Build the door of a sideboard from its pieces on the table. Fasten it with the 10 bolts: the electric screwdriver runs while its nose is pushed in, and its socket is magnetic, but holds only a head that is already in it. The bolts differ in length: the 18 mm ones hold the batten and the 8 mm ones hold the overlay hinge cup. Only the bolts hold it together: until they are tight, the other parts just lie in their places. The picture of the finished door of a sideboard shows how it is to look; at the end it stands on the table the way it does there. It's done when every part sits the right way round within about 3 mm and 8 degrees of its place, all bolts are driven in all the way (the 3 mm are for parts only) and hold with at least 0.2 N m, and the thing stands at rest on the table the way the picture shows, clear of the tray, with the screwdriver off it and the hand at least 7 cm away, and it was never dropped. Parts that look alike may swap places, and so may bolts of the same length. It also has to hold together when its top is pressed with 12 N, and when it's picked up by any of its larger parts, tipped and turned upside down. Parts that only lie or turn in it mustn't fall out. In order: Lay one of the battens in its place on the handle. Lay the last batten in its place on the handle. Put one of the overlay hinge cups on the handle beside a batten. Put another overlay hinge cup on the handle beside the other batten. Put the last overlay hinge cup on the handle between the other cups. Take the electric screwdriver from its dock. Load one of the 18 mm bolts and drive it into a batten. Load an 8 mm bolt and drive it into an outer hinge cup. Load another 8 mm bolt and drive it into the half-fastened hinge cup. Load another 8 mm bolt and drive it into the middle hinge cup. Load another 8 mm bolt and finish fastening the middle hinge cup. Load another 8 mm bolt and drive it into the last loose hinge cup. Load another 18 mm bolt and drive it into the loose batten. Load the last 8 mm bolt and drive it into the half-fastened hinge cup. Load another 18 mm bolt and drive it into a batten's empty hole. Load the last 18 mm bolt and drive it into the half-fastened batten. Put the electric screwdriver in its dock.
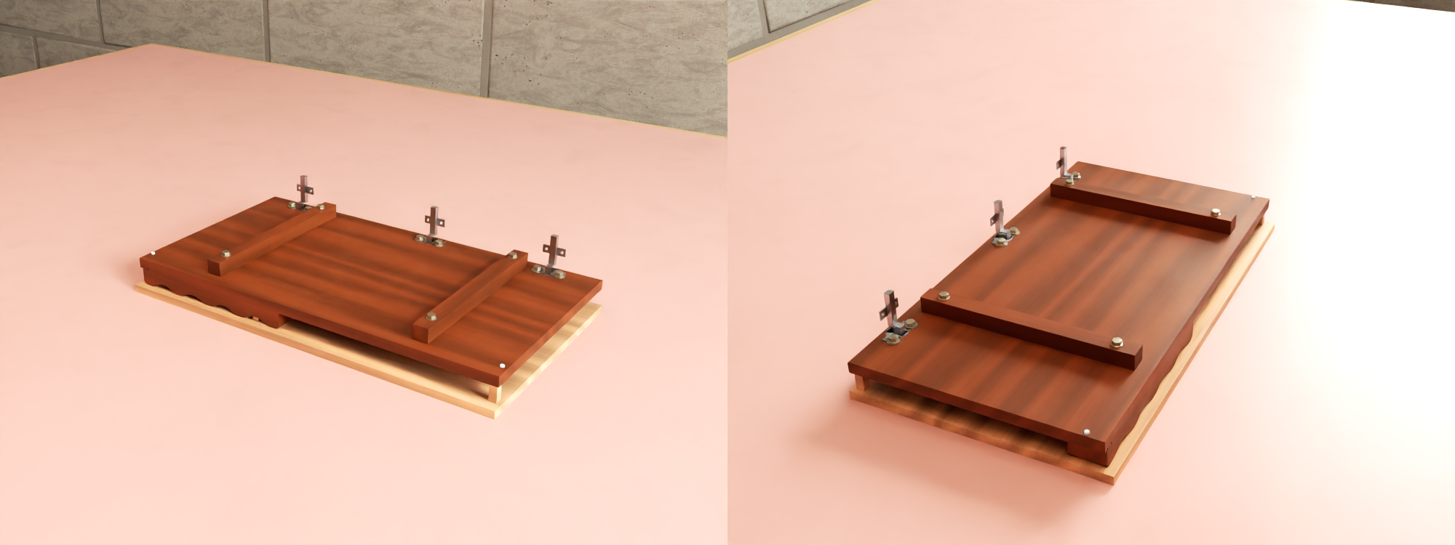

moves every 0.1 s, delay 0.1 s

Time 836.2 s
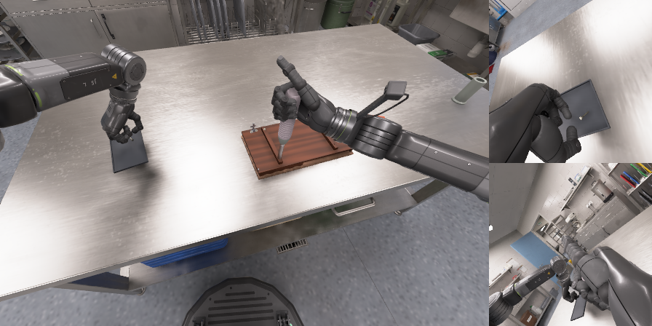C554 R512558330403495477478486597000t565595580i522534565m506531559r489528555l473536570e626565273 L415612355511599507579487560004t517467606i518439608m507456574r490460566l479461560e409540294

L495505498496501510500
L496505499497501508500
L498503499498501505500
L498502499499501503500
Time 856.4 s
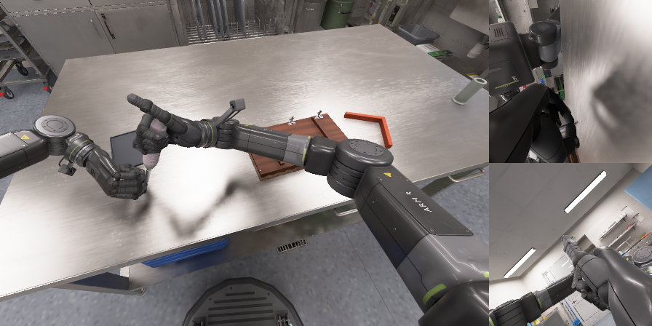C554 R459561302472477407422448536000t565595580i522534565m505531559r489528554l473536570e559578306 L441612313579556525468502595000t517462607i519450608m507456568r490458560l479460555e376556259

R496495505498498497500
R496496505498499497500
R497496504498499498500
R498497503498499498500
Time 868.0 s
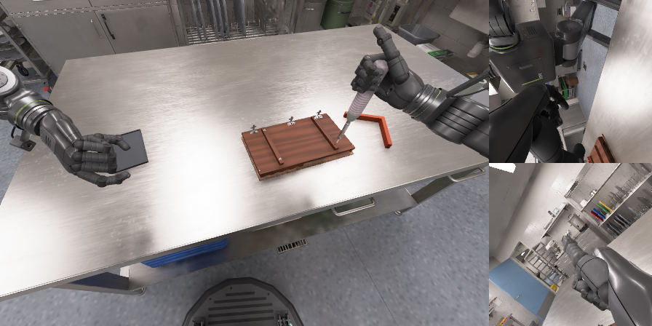C554 R556551348400493502503486599000t565595580i522534565m505531559r489528554l473536569e636555254 L442582309579556525468502595039t515490616i515416616m506457574r490459566l478461559e371547253

hold
hold
hold
hold
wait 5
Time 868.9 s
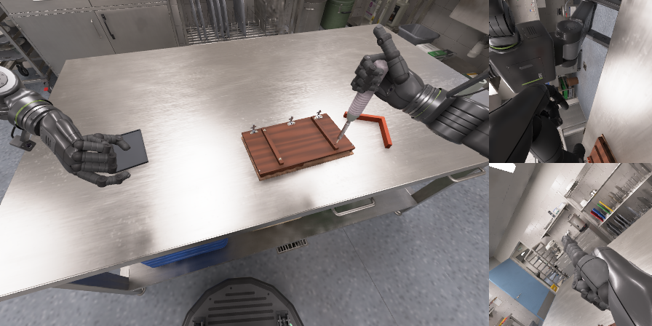C554 R556551348400493502503486599000t565595580i522534565m505531559r489528554l473536569e636555254 L442582309579556525468502595039t515490616i515416616m506457574r490459566l478461559e371547253

hold
hold
hold
hold
hold
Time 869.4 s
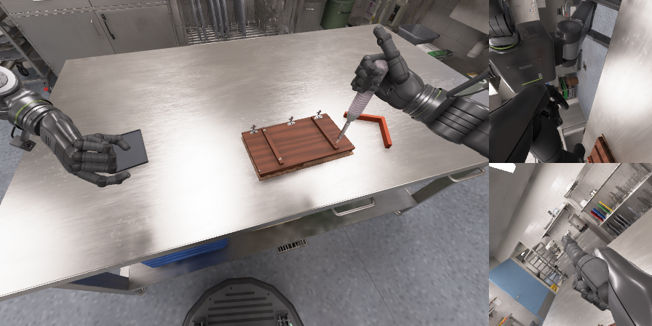C554 R556551348400493502503486599000t565595580i522534565m505531559r489528554l473536569e636555254 L442582309579556525468502595039t515490616i515416616m506457574r490459566l478461559e371547253

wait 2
R499499498
R497501498
R497502498
R498502498
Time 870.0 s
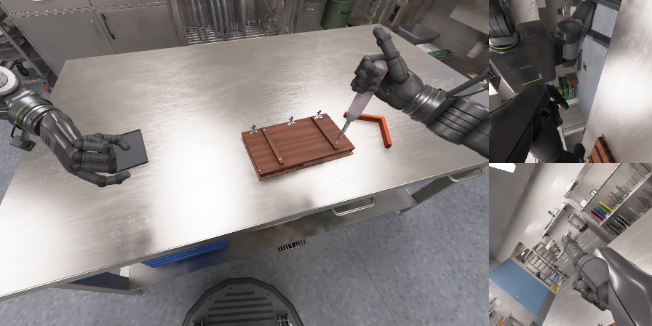C554 R555551348400493502503486599000t565595580i522534565m505531559r489528554l473536569e636555254 L442582309579556525468502595039t515490616i515416616m506457574r490459566l478461559e371547253

R499502498
R499502498
R499502499
R500501499
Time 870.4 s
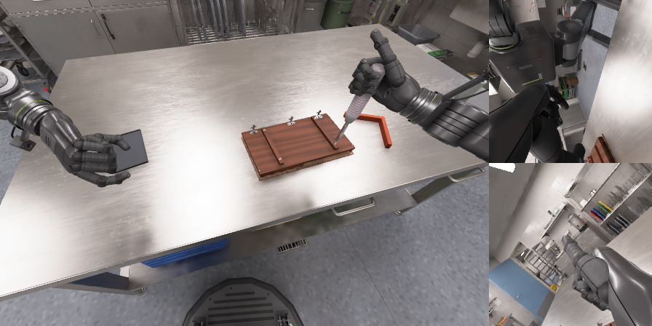C554 R555553348400493502503486599000t565595580i522534565m505531559r489528554l473536569e636555254 L442582309579556525468502595039t515490616i515416616m506457574r490459566l478461559e371547253

R500502499
R500502499
R500503499
R500504499
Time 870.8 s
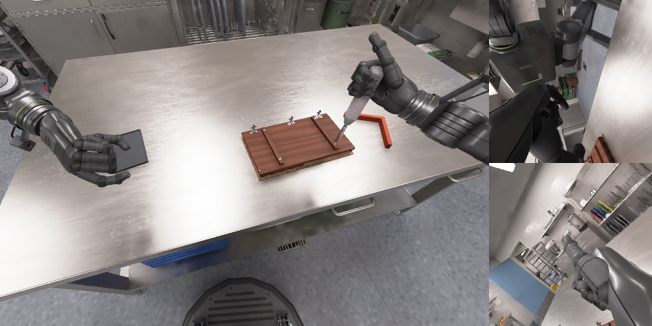C554 R555554348400493502503486599000t565595580i522534565m505531559r489528554l473536569e636556254 L442582309579556525468502595039t515490616i515416616m506457574r490459566l478461559e371547253

R500504498
R499504498
R500498499
R500498500
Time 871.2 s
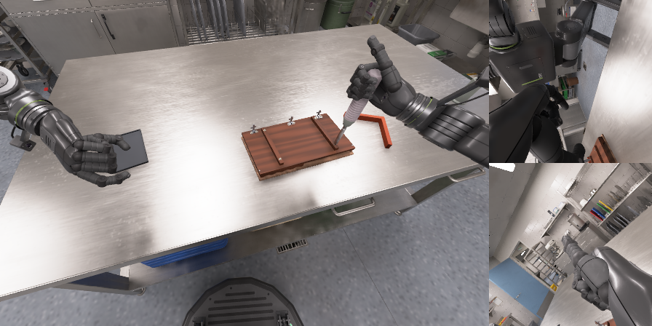C554 R555555348400493502503486599000t565595580i522534565m505531559r489528554l473536569e636556254 L442582309579556525468502595039t515490616i515416616m506457574r490459566l478461559e371547253

hold
hold
hold
hold
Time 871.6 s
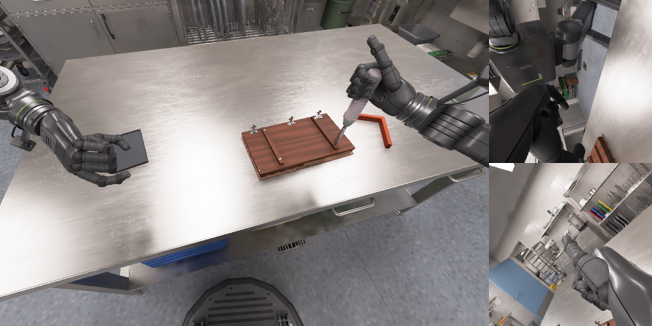C554 R555555348400493502503486599000t565595580i522534565m505531559r489528554l473536569e636556255 L442582309579556525468502595039t515490616i515416616m506457574r490459566l478461559e371547253

hold
hold
hold
hold
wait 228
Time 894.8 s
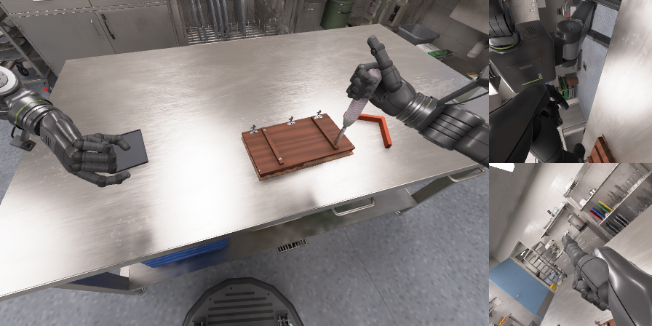C554 R555555348400493502503486599000t565595580i522534565m505531559r489528554l473536569e636556255 L442582309579556525468502595039t515490616i515416616m506457574r490459566l478461559e371547253

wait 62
R500499499
R499501499
R499504499
R498506499
R498505499
hold
R499503500
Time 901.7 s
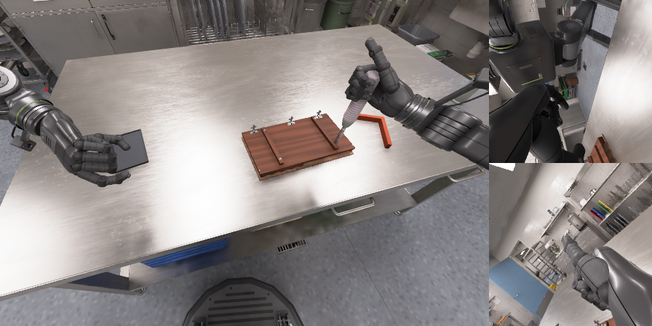C555 R551558347400494504505486599000t565595580i522534565m505531559r489528554l473536569e631558252 L438583310579556524470502595039t515490616i515416616m506457574r490459566l478461559e366548255

hold
hold
hold
hold
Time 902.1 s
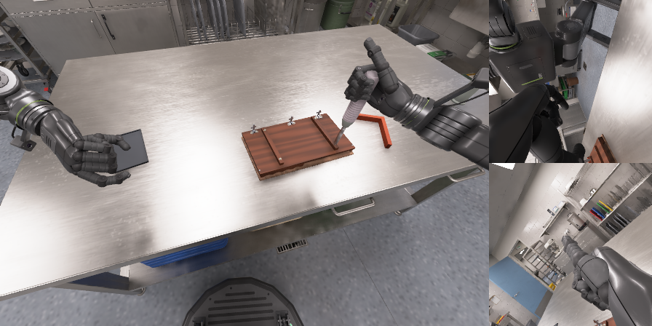C555 R550558347400495504505486599000t565595580i522534565m505531559r489528554l473536569e631558252 L438583310579556524470502595039t515490616i515416616m506457574r490459566l478461559e366548255

hold
hold
R500503499
hold
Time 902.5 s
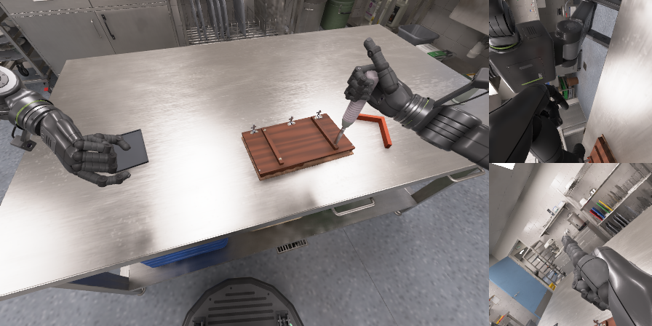C555 R550558347400495504505486599000t565595580i522534565m505531559r489528554l473536569e631558252 L438583310579556524470502595039t515490616i515416616m506457574r490459566l478461559e366548255

hold
R501503500
R500504500
hold
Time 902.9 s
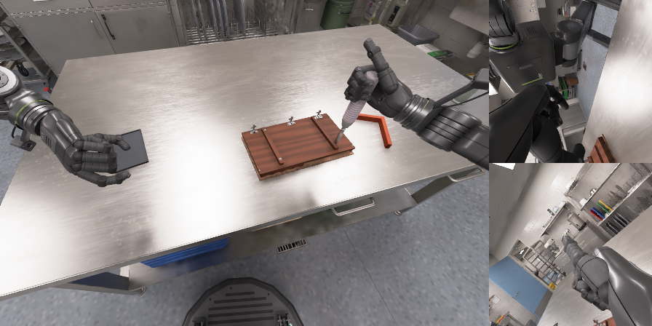C555 R550558347400495504505485599000t565595580i522534565m505531559r489528554l473536569e631558252 L438583310579556524470502595039t515490616i515416616m506457574r490459566l478461559e366548255

hold
hold
R501503500
R501504500
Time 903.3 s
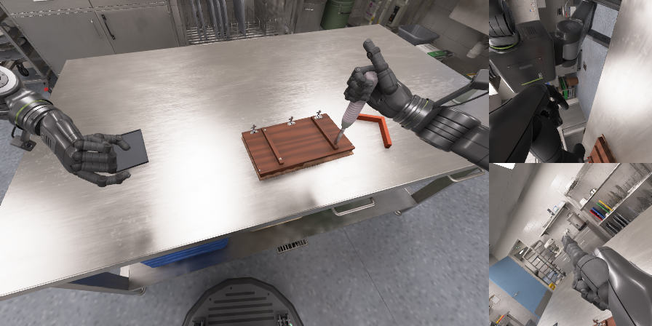C555 R550558347400495504505485599000t565595580i522534565m505531559r489528554l473536569e631558252 L438583310579556524470502595039t515490616i515416616m506457574r490459566l478461559e366548255

hold
hold
hold
hold
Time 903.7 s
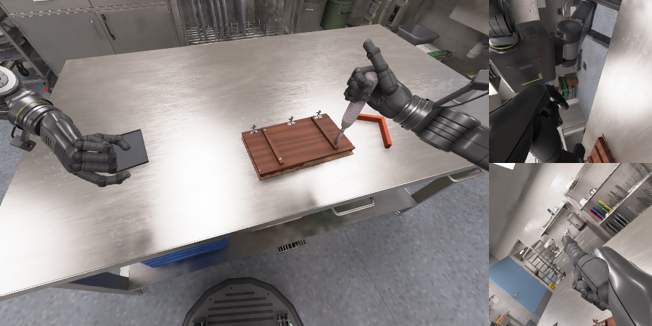C555 R550558347400495504505485599000t565595580i522534565m505531559r489528554l473536569e631558252 L438583310579556524470502595039t515490616i515416616m506457574r490459566l478461559e366548255

R500504500
hold
hold
hold
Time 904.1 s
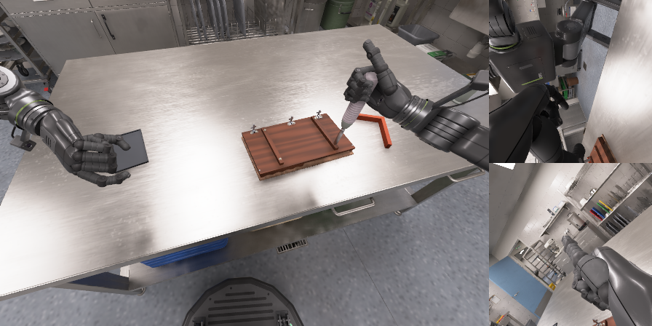C555 R550559347400495504505485599000t565595580i522534565m505531559r489528554l473536569e631558252 L438583310579556524470502595039t515490616i515416616m506457574r490459566l478461559e366548255

hold
R501504500
hold
hold
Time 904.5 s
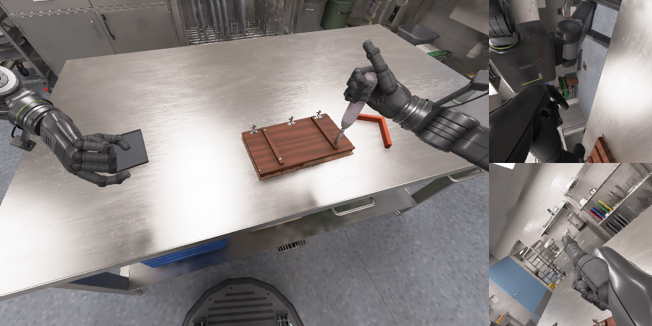C555 R550559347400495504505485599000t565595580i522534565m505531559r489528554l473536569e631558252 L438583310579556524470502595039t515490616i515416616m506457574r490459566l478461559e366548255

hold
R500504500
hold
hold
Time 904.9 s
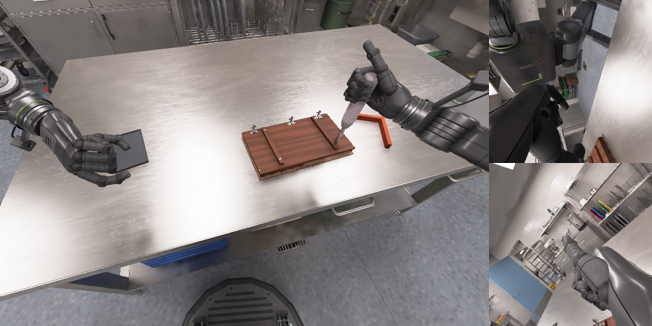C555 R550559347400495504505485599000t565595580i522534565m505531559r489528554l473536569e631558252 L438583310579556524470502595039t515490616i515416616m506457574r490459566l478461559e366548255

hold
R500504500
hold
hold
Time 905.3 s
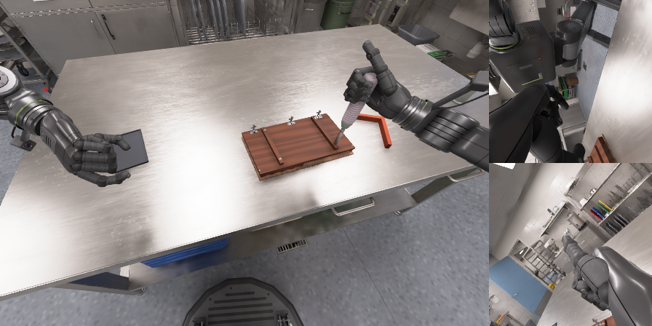C555 R550559347400495504505485599000t565595580i522534565m505531559r489528554l473536569e631558252 L438583310579556524470502595039t515490616i515416616m506457574r490459566l478461559e366548255

R501504500
hold
hold
hold
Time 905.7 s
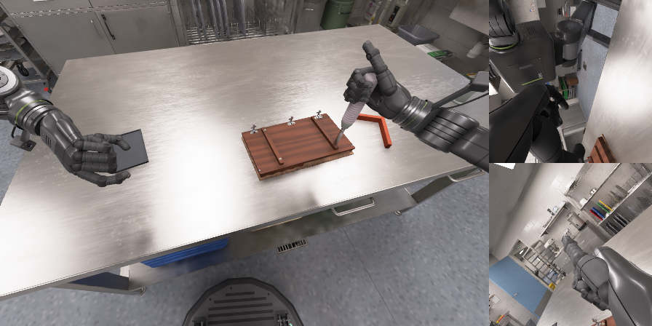C555 R550559347400495504505485599000t565595580i522534565m505531559r489528554l473536569e631558252 L438583310579556524470502595039t515490616i515416616m506457574r490459566l478461559e366548255

R500504500
hold
hold
R500504500
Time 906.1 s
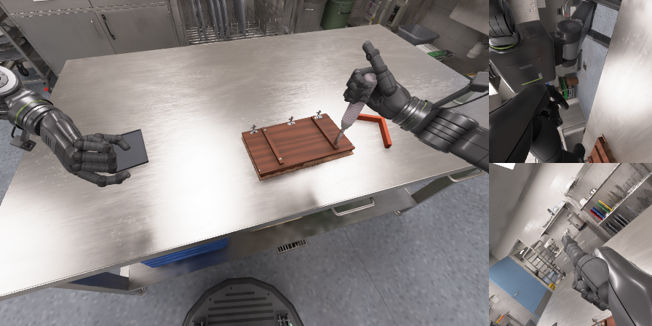C555 R550559347400495504505485599000t565595580i522534565m505531559r489528554l473536569e631559252 L438583310579556524470502595039t515490616i515416616m506457574r490459566l478461559e366548255

hold
hold
R501504500
hold
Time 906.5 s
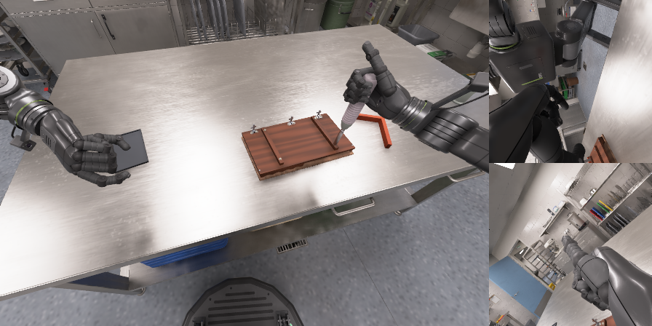C555 R550559347400495504505485599000t565595580i522534565m505531559r489528554l473536569e631559252 L438583310579556524470502595039t515490616i515416616m506457574r490459566l478461559e366548255

hold
R500504500
hold
R500504500
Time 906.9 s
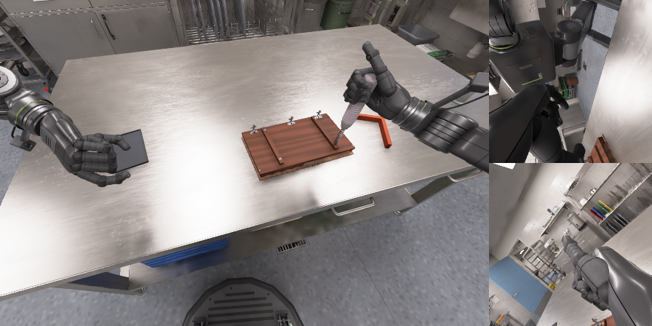C555 R550559347400495504505485599000t565595580i522534565m505531559r489528554l473536569e631559252 L438583310579556524470502595039t515490616i515416616m506457574r490459566l478461559e366548255

hold
hold
R500504500
hold
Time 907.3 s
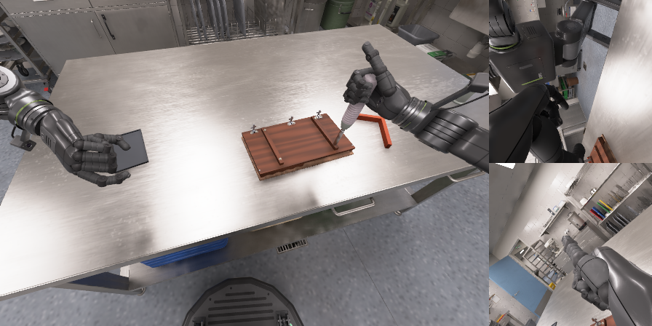C555 R550560347400495504504485599000t565595580i522534565m505531559r489528554l473535569e631559253 L438583310579556524470502595039t515490616i515416616m506457574r490459566l478461559e366548255

hold
hold
hold
R501504500
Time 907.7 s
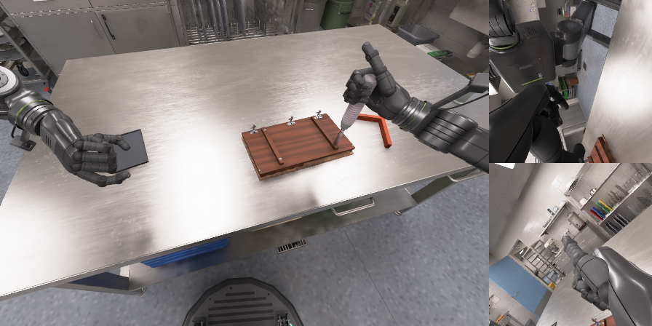C555 R550560347400495504505485599000t565595580i522534565m505531559r489528554l473536569e631559253 L438583310579556524470502595039t515490616i515416616m506457574r490459566l478461559e366548255

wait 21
R501502500 L500497498500500499500
R502498500 L500494494499501497500
R497497496502500499500 L499489488499501493500
R487501489506500493500 L497484481498502490500
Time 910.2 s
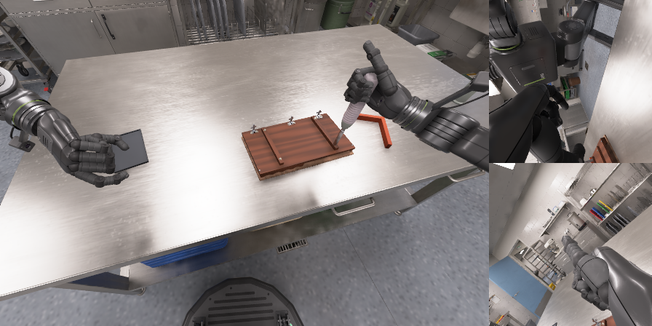C555 R550559347400495504505485599000t565595580i522534565m505531559r489528554l473536570e631558252 L437582309581554523471504596039t515490616i515416616m506457574r490459566l478461559e366548255

R478506482510500488500 L494478473498501487500
R475509479512500486500 L489472465498501486500
R475511478512500485500 L485469459499500488500
R476513479512500485500 L481468456500499491500
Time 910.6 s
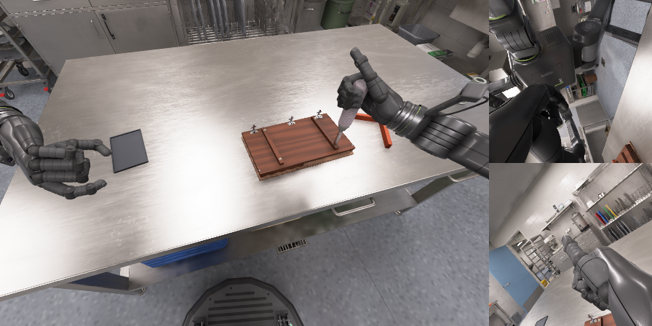C554 R546561341401510503500473596000t565595580i522534565m505531559r489528554l473536569e637557254 L439571297589541522471511595039t515490616i515416616m506457574r490459566l478461559e368547243

R481510483510499488500 L480468455501498496500
R489503490r500503495 L480468454501498501500
R496494496 L482470455501498506500
R499487499500500500500 L484473459501499509500
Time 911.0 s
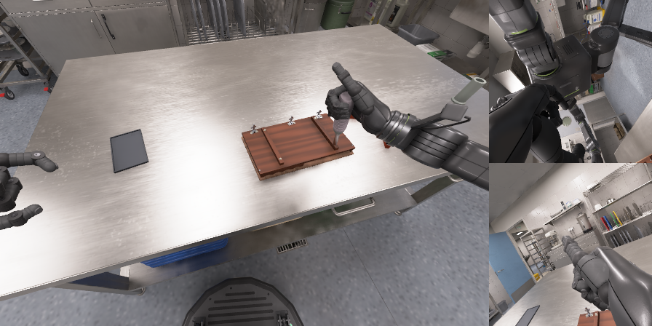C555 R536566335403522506497463593000t565595580i522534565m505531559r489528554l473536570e631559250 L427560281590537524470510595039t515490616i515416616m506457574r490459566l478461559e359548225

R502480501499500501500 L487477465501500510500
R506474504497500503500 L490480470500501510500
R512468510496501505500 L493483474500501510500
R517464516495502507500 L495487480500502509500
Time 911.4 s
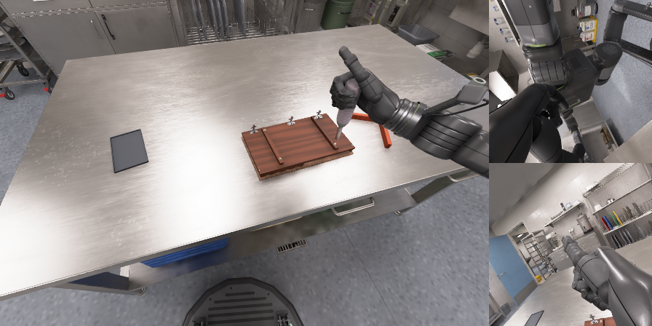C555 R537558336402519505498465594000t565595580i522534565m505531559r489528554l473536569e631557251 L422551267584549525469505595039t515490616i515416616m506457574r490459566l478461559e360549212

R523466525496505509500 L497490486500502507500
R527474534497508510500 L498493491499501504500
R530481540497511510500 L499495495
R531484541497513510500 L500498498500500501500
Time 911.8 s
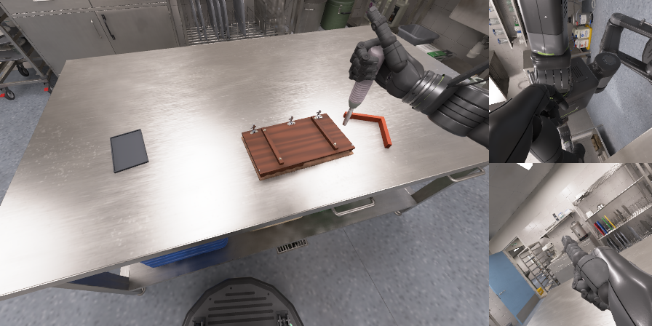C555 R546546348401506512510471595000t565595580i522534565m505531559r489528554l473536569e631554252 L420548262580556524470503595039t515490616i515416616m506457574r490459566l478461559e360549210

R531483541498515509500
R531485540498515507500
R532484540497516505500
R532485538496516504500
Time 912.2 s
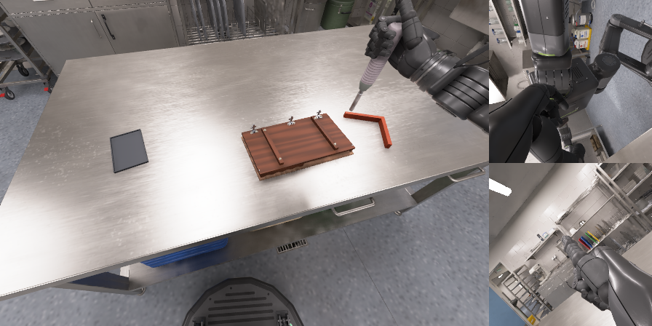C555 R559540364405495530530476592000t565595580i522534565m505531559r489528554l473536569e629557257 L420548262579556524470502595039t515490616i515416616m506457574r490459566l478461559e360549210

R530486535497515503500
R528487531497514502500
R526487526497513501500
R522487521497511501500
